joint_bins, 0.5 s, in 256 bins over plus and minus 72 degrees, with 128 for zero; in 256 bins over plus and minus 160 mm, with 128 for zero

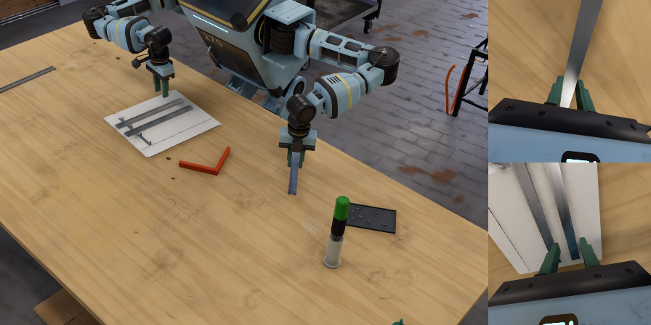R joints 106 27 -82 129 80 -99 107, 349 -71 845, 0 -1 -100, -11 -99 1, 38. L joints 120 109 -103 129 -99 79 -122, 283 496 809, 0 0 -100, -60 80 0, 24. Torso joints 354. Base. Camera 1495 1372 2036, -57 -52 -64, -69 73 3

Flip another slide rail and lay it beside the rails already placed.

128 128 128 128 128 128 128 88 129 130 137 129 134 136 127 1 128 128 128 128
